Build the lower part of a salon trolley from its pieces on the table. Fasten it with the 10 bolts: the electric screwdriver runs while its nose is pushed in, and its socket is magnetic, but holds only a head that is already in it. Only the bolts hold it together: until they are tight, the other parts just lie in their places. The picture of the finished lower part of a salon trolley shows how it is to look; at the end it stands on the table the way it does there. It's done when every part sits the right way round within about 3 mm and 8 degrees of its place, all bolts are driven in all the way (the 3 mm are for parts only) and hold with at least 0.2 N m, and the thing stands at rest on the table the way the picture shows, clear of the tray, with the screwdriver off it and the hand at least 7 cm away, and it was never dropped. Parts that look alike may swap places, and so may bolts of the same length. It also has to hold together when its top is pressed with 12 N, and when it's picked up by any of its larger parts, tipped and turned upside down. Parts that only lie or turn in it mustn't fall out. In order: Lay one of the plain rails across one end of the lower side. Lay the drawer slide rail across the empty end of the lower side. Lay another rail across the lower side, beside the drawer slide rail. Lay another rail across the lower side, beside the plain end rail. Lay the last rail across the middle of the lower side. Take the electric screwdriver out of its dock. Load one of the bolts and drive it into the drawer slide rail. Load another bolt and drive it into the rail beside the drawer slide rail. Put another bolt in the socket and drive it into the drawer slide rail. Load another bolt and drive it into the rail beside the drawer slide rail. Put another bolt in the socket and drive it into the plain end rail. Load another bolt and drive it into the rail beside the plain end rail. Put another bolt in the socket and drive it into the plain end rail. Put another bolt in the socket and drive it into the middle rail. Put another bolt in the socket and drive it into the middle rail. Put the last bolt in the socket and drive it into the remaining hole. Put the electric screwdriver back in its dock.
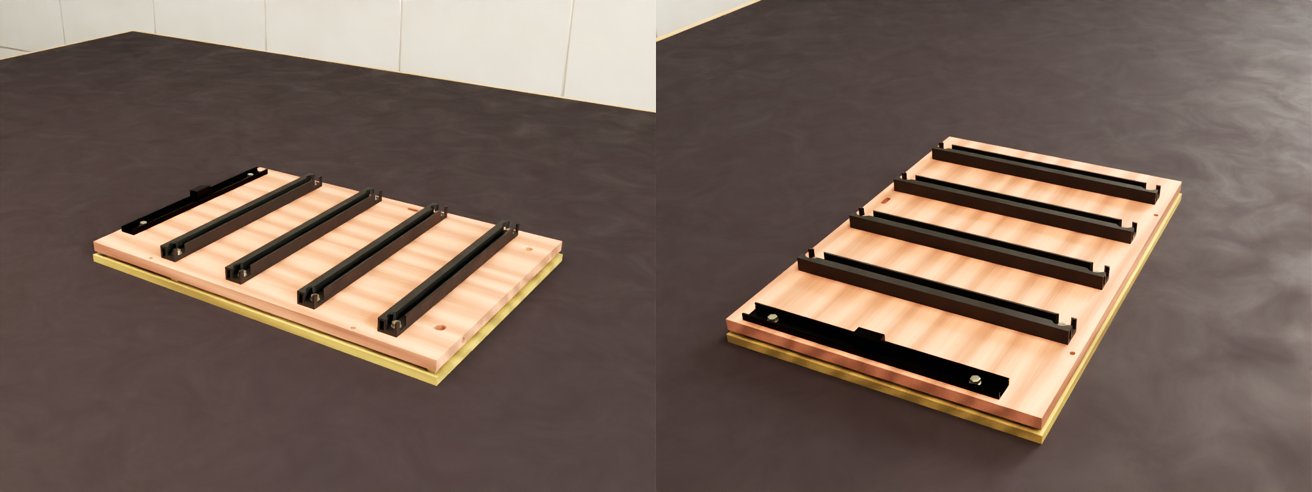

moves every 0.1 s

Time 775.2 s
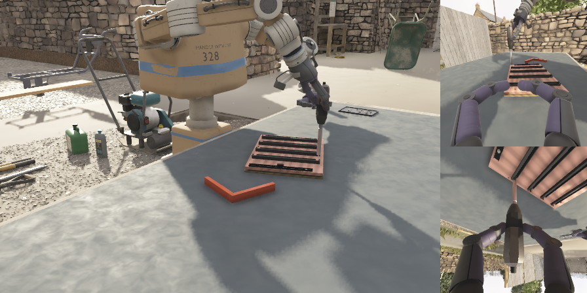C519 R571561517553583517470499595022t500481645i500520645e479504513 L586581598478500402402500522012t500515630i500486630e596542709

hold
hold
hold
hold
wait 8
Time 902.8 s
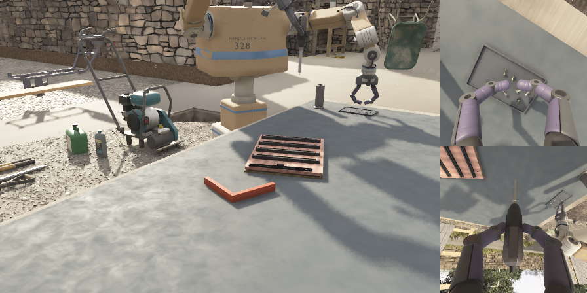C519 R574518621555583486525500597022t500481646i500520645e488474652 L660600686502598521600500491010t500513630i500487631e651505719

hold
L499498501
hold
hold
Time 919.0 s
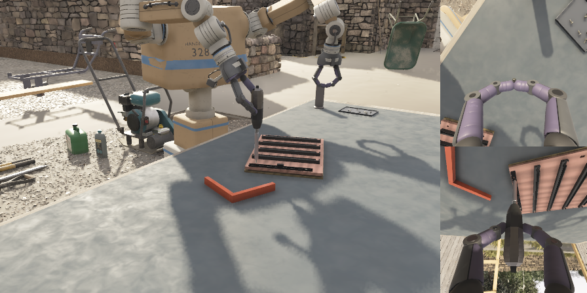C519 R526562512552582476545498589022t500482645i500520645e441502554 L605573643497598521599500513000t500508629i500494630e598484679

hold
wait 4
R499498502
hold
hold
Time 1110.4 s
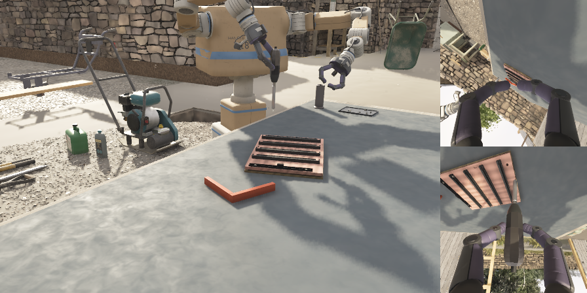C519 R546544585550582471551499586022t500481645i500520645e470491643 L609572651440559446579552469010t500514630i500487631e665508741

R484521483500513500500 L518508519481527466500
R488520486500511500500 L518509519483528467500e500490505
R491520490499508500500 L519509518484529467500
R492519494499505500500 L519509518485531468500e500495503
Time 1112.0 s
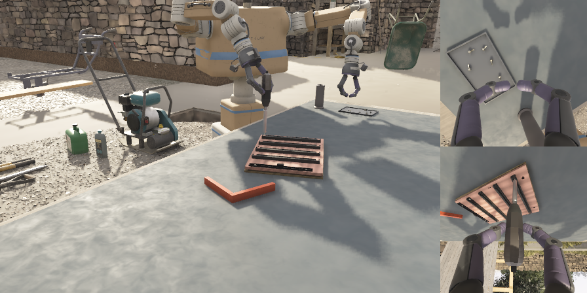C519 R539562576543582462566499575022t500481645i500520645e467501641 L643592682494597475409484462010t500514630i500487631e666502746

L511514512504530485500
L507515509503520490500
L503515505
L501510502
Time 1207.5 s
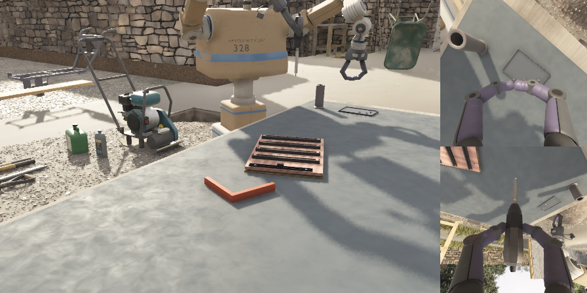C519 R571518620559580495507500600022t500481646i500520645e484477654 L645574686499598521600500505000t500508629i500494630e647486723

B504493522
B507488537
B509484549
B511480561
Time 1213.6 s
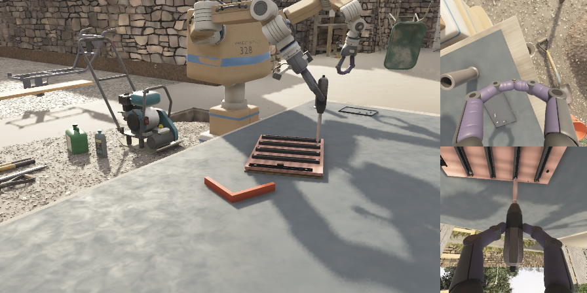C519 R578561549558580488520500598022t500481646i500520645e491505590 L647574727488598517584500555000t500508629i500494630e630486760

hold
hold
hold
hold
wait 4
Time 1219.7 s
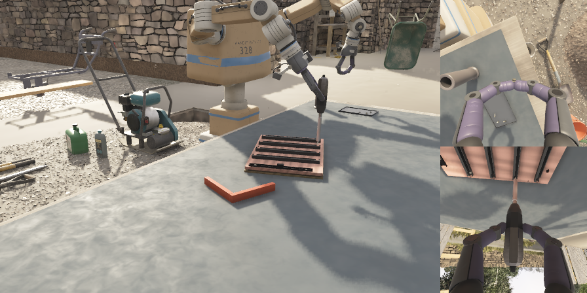C519 R578561549558580488520500598022t500481646i500520645e491504590 L647574727488598517584500555000t500508629i500494630e630486760

hold
hold
hold
hold
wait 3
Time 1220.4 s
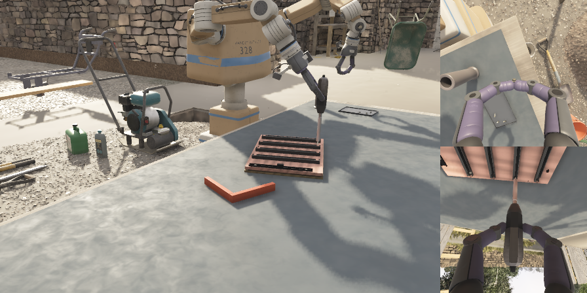C519 R578561549558580488520500598022t500481646i500520645e491504590 L647574727488598517584500555000t500508629i500494630e630486760

hold
hold
hold
hold
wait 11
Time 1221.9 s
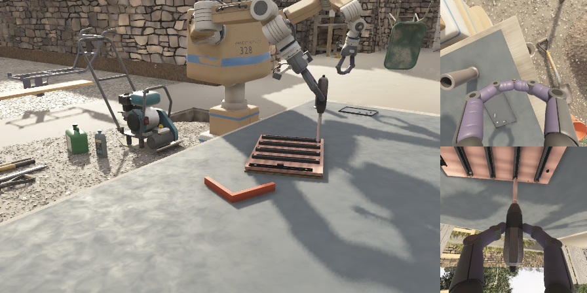C519 R578561549558580488520500598022t500481646i500520645e491504590 L647574727488598517584500555000t500508629i500494630e630486760

hold
hold
hold
hold
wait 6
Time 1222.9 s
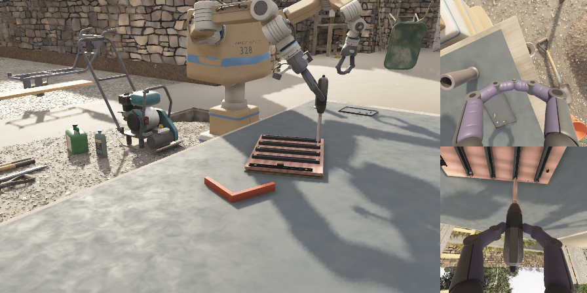C519 R578561549558580488520500598022t500481646i500520645e491504590 L647574727488598517584500555000t500508629i500494630e630486760

hold
hold
hold
hold
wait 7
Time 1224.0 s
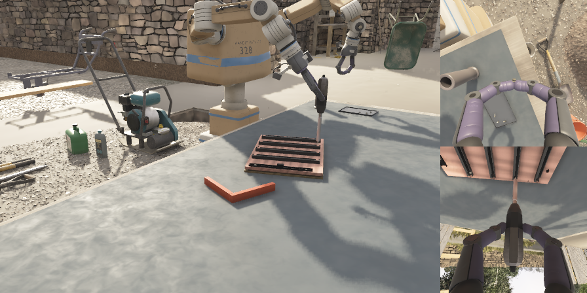C519 R578561549558580488520500598022t500481646i500520645e491504590 L647574727488598517584500555000t500508629i500494630e630486760

hold
hold
hold
hold
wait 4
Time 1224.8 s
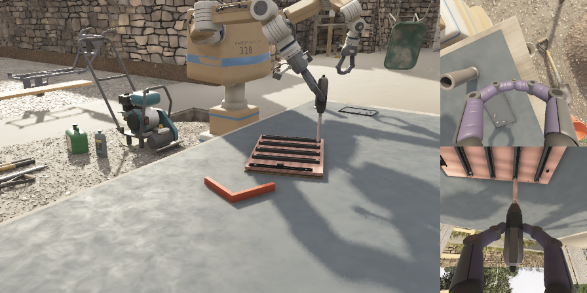C519 R578561549558580488520500598022t500481646i500520645e491504590 L647574727488598517584500555000t500508629i500494630e630486760

hold
hold
hold
hold
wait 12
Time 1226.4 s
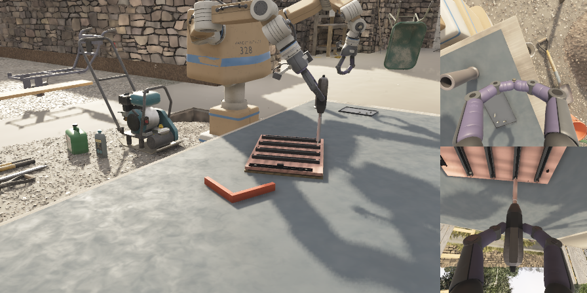C519 R578561549558580488520500598022t500481646i500520645e491504590 L647574727488598517584500555000t500508629i500494630e630486760

hold
hold
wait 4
R500498502
R501499502
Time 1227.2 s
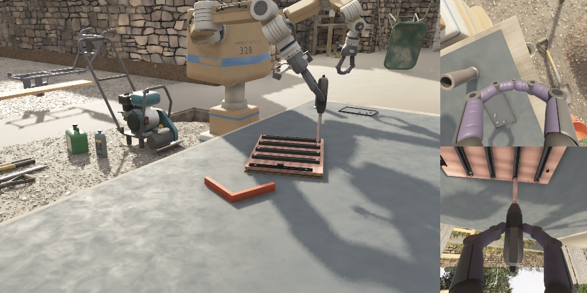C519 R578561549558580488520500598022t500481646i500520645e491505590 L647574727488598517584500555000t500508629i500494630e630486760

R501501502
R499503502500501500500
R498504502
R499502502
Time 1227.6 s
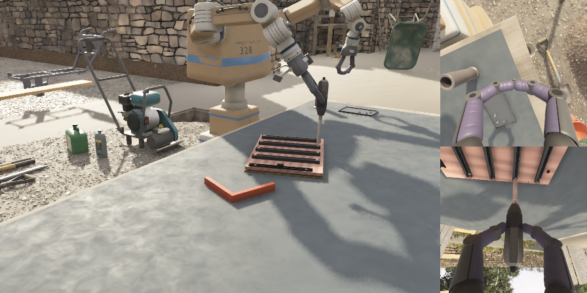C519 R578563549558580487521500598022t500481646i500520645e491506589 L647574727488598517584500555000t500508629i500494630e630486760

R500500502
R500499502
hold
hold
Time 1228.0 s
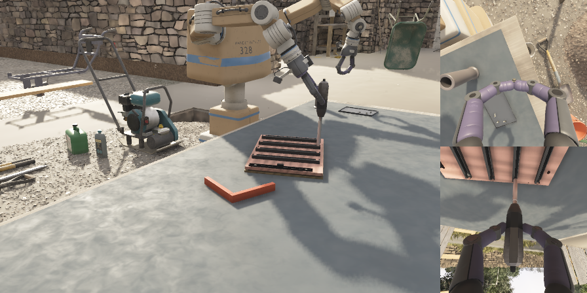C519 R579564549558580487521500598022t500481646i500520645e491506589 L647574727488598517584500555000t500508629i500494630e630486760

hold
hold
hold
hold
hold
Rt500532482
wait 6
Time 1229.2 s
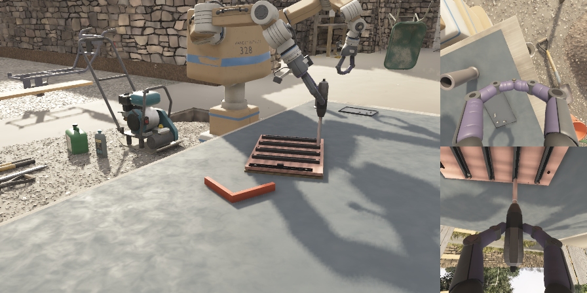C519 R579564549558580487521500598022t500481646i500520645e491506589 L647574727488598517584500555000t500508629i500494630e630486760

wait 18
R499497502
hold
R499499503
R499500503
hold
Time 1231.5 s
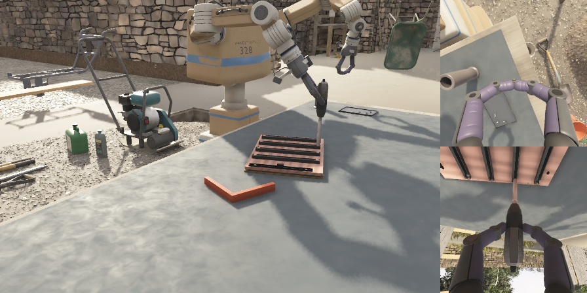C519 R579564549558580487521500598022t500481646i500520645e491506589 L647574727488598517584500555000t500508629i500494630e630486760

hold
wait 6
R499499501
R499501502
R500503502
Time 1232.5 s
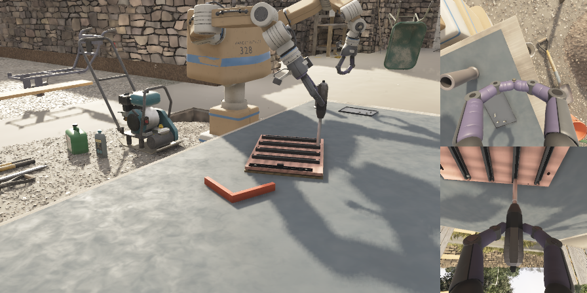C519 R579565549558580487521500598022t500481646i500520645e491507589 L647574727488598517584500555000t500508629i500494630e630486760

R500504502
R499505502t500532483
R498505501
Li500506496
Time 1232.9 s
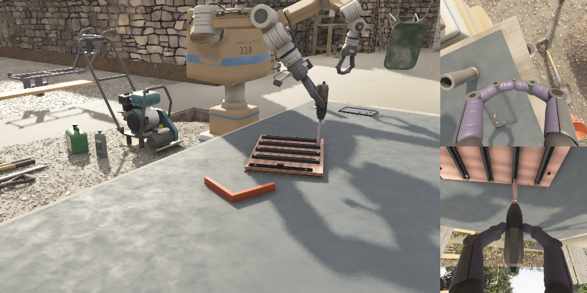C519 R579566549559580487521500598022t500482645i500520645e491507589 L647574727488598517584500555000t500508629i500494630e630486760

hold
R498504502
hold
hold
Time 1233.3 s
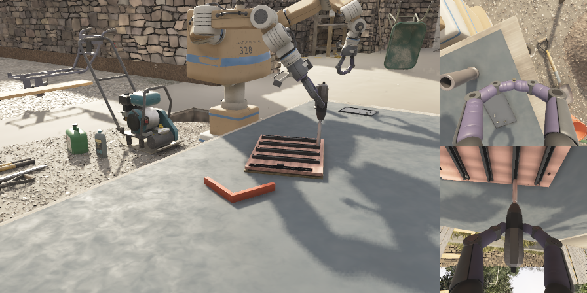C519 R579566549559580487521501598022t500482645i500520645e491508589 L647574727488598517584500555000t500508629i500494630e630486760

hold
R498504501
hold
hold
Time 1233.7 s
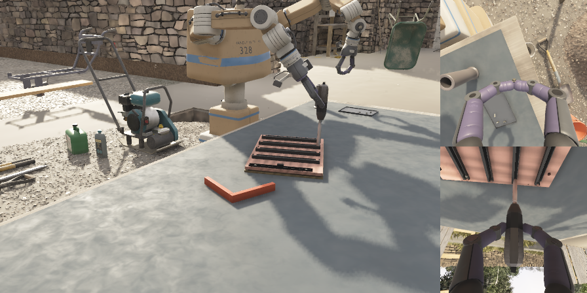C519 R579567549559580487521500598022t500482645i500520645e491508589 L647574727488598517584500555000t500508629i500494630e630486760

hold
R498504501
hold
hold
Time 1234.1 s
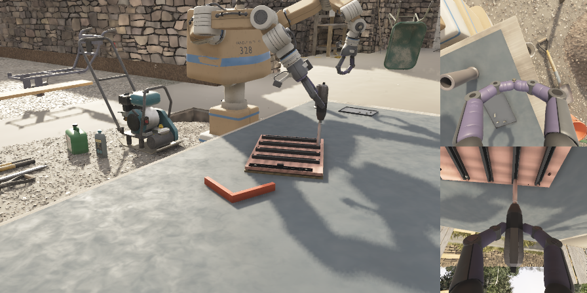C519 R579567549559580487521500598022t500482645i500520645e491508589 L647574727488598517584500555000t500508629i500494630e630486760

hold
hold
R498504501
hold
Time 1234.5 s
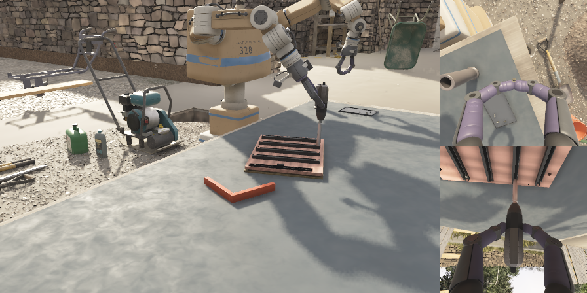C519 R579567549559580487521500598022t500482645i500520645e491508589 L647574727488598517584500555000t500508629i500494630e630486760

R498504502
hold
R498504501
hold
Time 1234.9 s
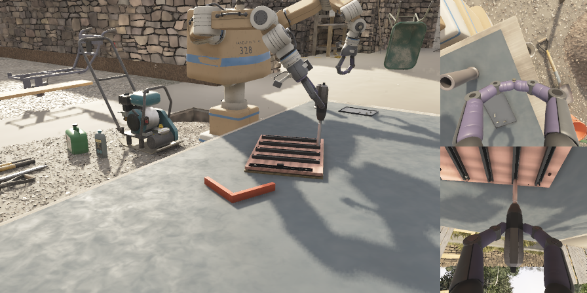C519 R579567549559580487521501598022t500482645i500520645e491508589 L647574727488598517584500555000t500508629i500494630e630486760

hold
R498504502
hold
R498504501
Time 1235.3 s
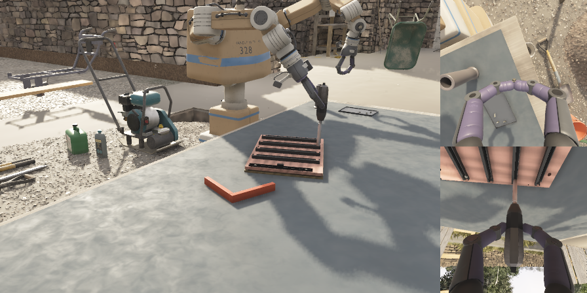C519 R579567549559580487521501598022t500482645i500520645e491508589 L647574727488598517584500555000t500508629i500494630e630486760

R498505501
hold
hold
hold
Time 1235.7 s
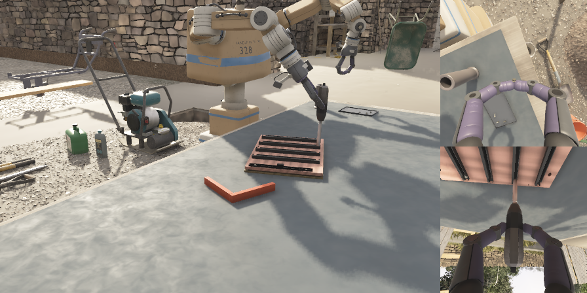C519 R579567549559580487521501598022t500482645i500520645e491508589 L647574727488598517584500555000t500508629i500494630e630486760

hold
hold
hold
Ri500456473
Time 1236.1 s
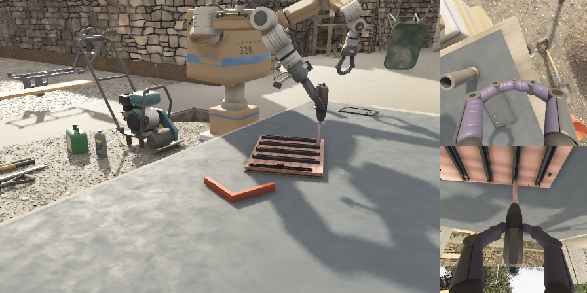C519 R579567549559580487520501598022t500481646i500520645e491508589 L647574727488598517584500555000t500508629i500494630e630486760

hold
R498505502
hold
hold
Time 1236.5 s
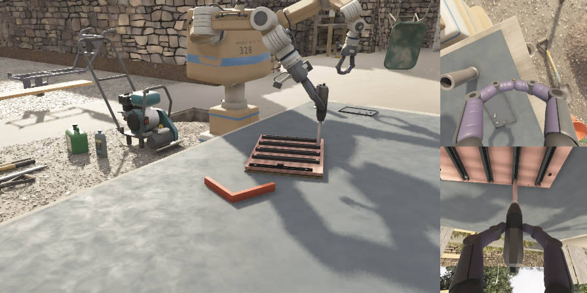C519 R579567549559580487521501598022t500481646i500520645e491508589 L647574727488598517584500555000t500508629i500494630e630486760

hold
hold
Re512535499
Le500500497
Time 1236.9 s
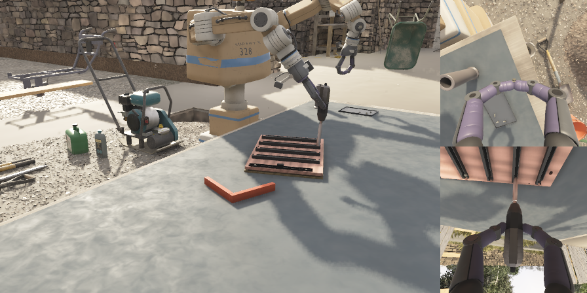C519 R580568549560579486521501598022t500481646i500520645e492512589 L647574727488598517584500555000t500508629i500494630e630487760

Re508520500
Rt500533482i500456474
R498505502
R498501502500502501500
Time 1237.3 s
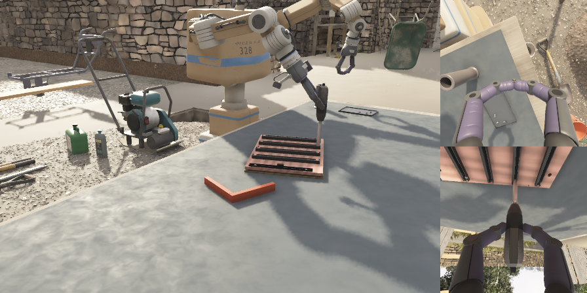C519 R579567549559580487521501598022t500481646i500520645e493517588 L647574727488598517584500555000t500508629i500494630e630486760

R499498501500505500500
R498497501500506500500
R498497502500505501500
R499498502500501501500
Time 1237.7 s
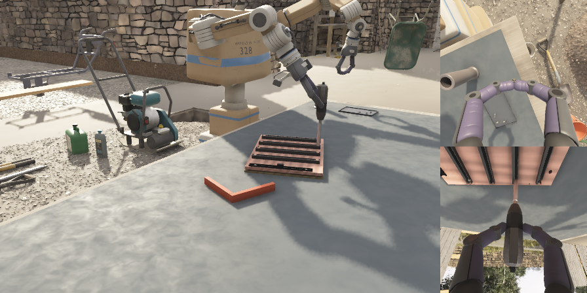C519 R578566549557580483528501596022t500481646i500520645e492517588 L647574727488598517584500555000t500508629i500494630e630486760

R500496502500498500500i500455473
R499492501500498500500
R498488501
R499489502
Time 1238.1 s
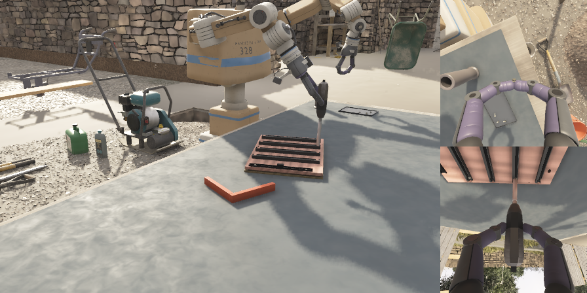C519 R578564549558580484526500597022t500482645i500521646e492515588 L647574727488598517584500555000t500508629i500494630e630486760

hold
Rt500532482i500455472
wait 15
Rt500532483
hold
hold
hold
hold
Ri500455471
hold
hold
hold
hold
hold
hold
hold
hold
hold
hold
hold
hold
hold
Ri500454471
hold
hold
hold
hold
hold
hold
hold
hold
hold
hold
hold
hold
hold
hold
Rt500531483
hold
hold
hold
hold
hold
hold
Ri500454470
hold
hold
hold
hold
hold
hold
hold
hold
hold
hold
hold
hold
Rt500531484
hold
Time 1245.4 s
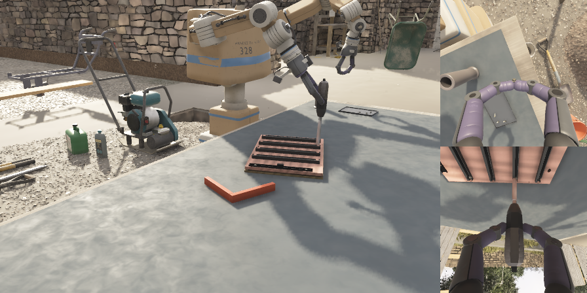C519 R578564549558580484526500597022t500481646i500521646e493515588 L647574727488598517584500555000t500508629i500494630e630486760

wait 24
Ri500454469
hold
Li500506497
hold
hold
Lt500496498
hold
hold
Li500506496
hold
hold
hold
hold
hold
hold
hold
hold
hold
hold
hold
hold
hold
hold
R499496502
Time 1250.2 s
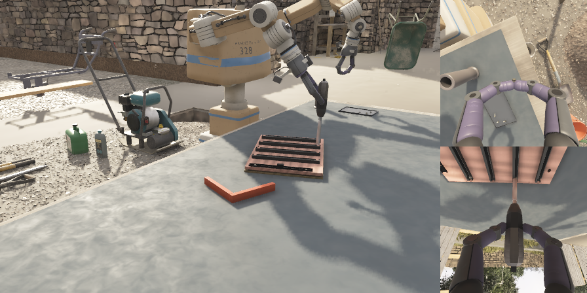C519 R578564549558580484526500597022t500481646i500520645e493515588 L647574727488598517584500555000t500508630i500494630e630486760

R499492502 L500497502
R499487503 L500493502
R500483506500499500500 L499487502e495490495
R501479510500497500500 L497480499499498500500
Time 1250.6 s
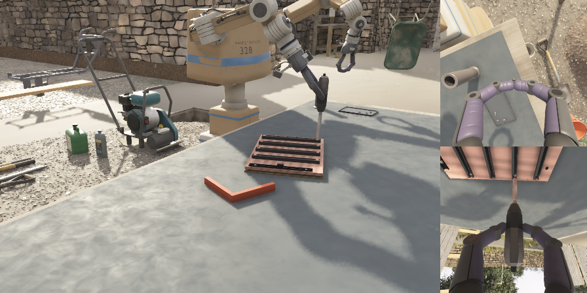C519 R579559550558580485525500597022t500481646i500520645e493513589 L647570727488598517584500555000t500508630i500494630e629484760

R502473514500496500500e505483502 L493474491496494500500
R503471519500495500500e503480503 L489474482493488501500
R504468524500494499500e501477504 L484478474489480502500
R503473527501493500500e501479505 L480487470486474503500
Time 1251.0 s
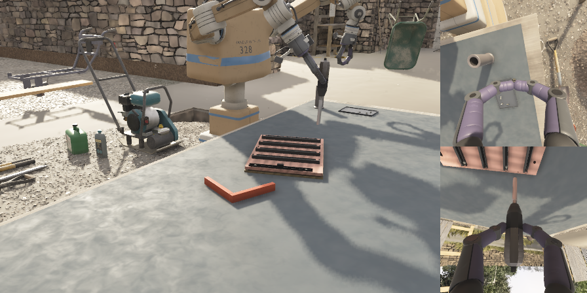C519 R580548558559580489517500598022t500481646i500520645e492505590 L642561717485599503570509571000t500508630i500494630e628480763

R505471529500492500500e502478505 L477492465484471505500
R506473531500492500500e503478506 L476496461484469508500
R506477532501492500500e502480506 L477500459484469510500
R506478532501492500500e503482507 L477502459484470512500
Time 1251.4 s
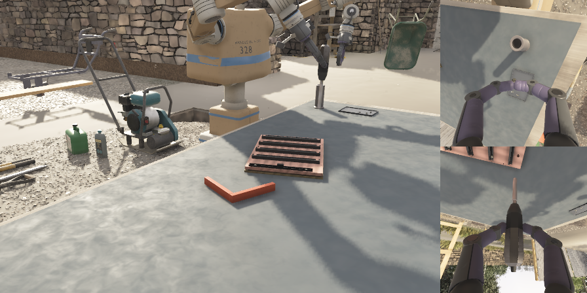C519 R583538571560580497506500600022t500481646i500520645e492496592 L633560699480594473531532589000t500508630i500494630e632487772

R506476532500492499500e504481507 L477501460483471514500
R505476533500492500500 L477502461484472516500
R506475533501492500500e508483508 L477501461484473518500
R507476533501492500500 L477502459484474520500
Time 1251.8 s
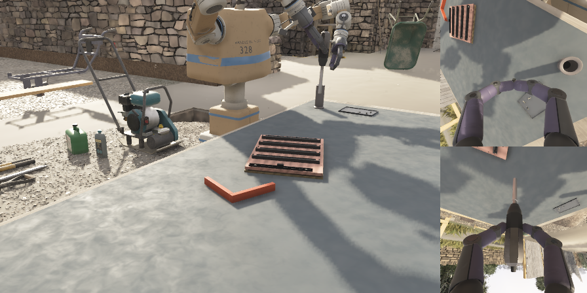C519 R586528584560580504495499600022t500481646i500520645e493489594 L623560681476580445485553584000t500508630i500494630e637499776

R508476533500492499500e508482510 L477503458485475521500
R507478532500492500500 L478504458485477522500
R507477531501491500500 L477503459484478524500
R507476531501491499500 L477502460484479526500
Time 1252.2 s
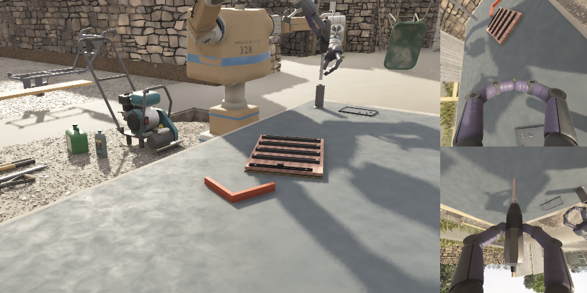C519 R589519597560580512482499598022t500481646i500520645e496482599 L615561663474558423443555561000t500507629i500494630e639514774

R507477531500492499500e509483513 L477501461485482527500e499541485
R507477533500492500500 L475502460485484528500
R507477533501492500500 L475503461485486529500
R507478532501493500500 L476504461485487530500
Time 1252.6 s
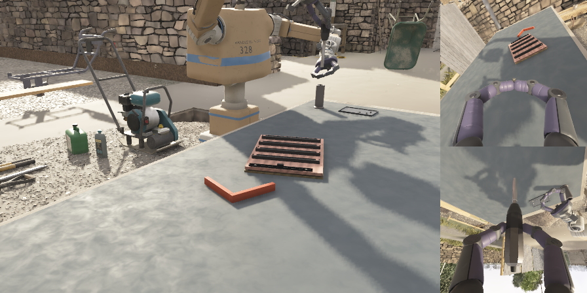C519 R593511611558579519471498596022t500481646i500520645e500475604 L605562646475531408413534536000t500507629i500494630e638532766

R506479529500493499500 L478503461485489530500
R505480527500493499500 L479502461485491529500e475551470
R504483522500494500500 L483501466487493523500
R503485518501496500500 L487499472490496517500
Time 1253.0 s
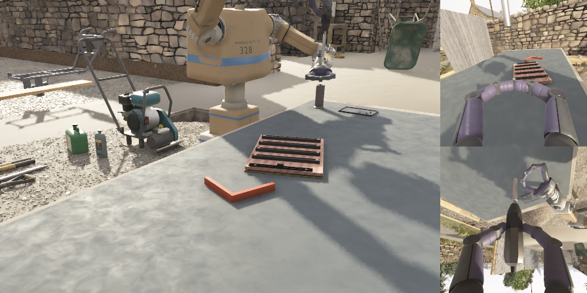C519 R595503621556579524463499593022t500481646i500520645e504471610 L597562630478505403403504522000t500507629i500494630e629552754

R502489514501497499500 L492497478495498509500
R500493510500498499500 L494495484
R499496505 L496497492
L498498498
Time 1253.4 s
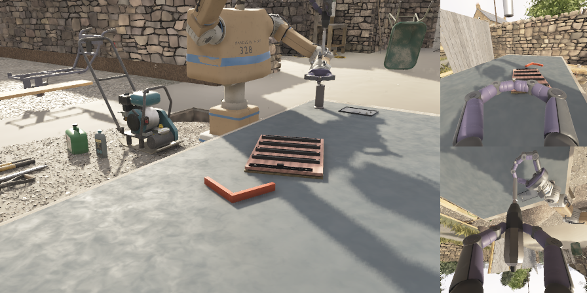C519 R596501624556579525461499592022t500481646i500520645e505469612 L596561624479501402402500521000t500507629i500494630e624555748

hold
hold
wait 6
Rt500531485
hold
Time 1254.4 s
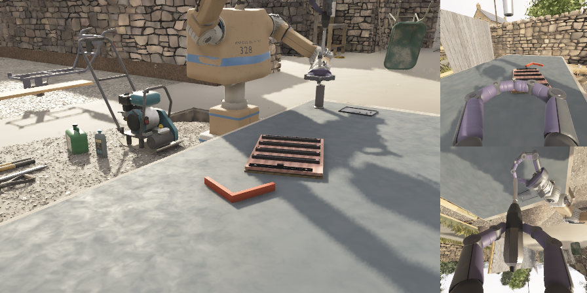C519 R596501624556579525461499592022t500481646i500520645e505469612 L596561624479501402402500521000t500507629i500494630e624555747

Rt500531484i500454469
hold
Rt500532483i500455470
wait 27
Ri500456471
hold
hold
hold
hold
hold
hold
hold
hold
hold
Rt500533483
hold
hold
hold
hold
hold
hold
hold
hold
hold
hold
hold
hold
hold
hold
hold
hold
hold
hold
hold
hold
hold
R498504502
